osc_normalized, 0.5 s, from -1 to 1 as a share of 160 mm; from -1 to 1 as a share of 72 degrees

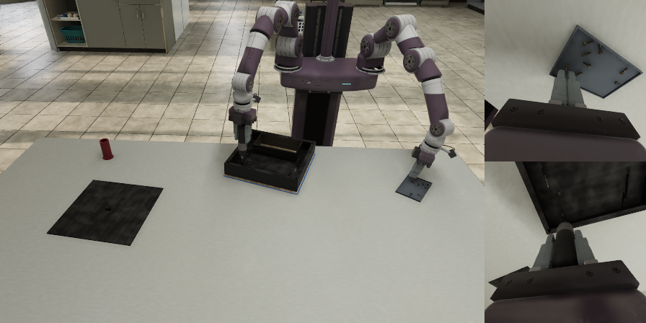R 475 -374 184, 0 0 -100, 40 91 0, 35. L 466 325 32, -6 -17 -98, 95 -30 0, 5. Base. Camera 1650 -311 877, -82 -4 -56, -6 100 0

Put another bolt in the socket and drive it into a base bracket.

[0.004, 0.003, -0.024, 0.000, 0.000, 0.000, 0.47, 0.002, -0.002, -0.082, 0.000, 0.000, 0.000, 0.84, 0.000, 0.000, 0.000]
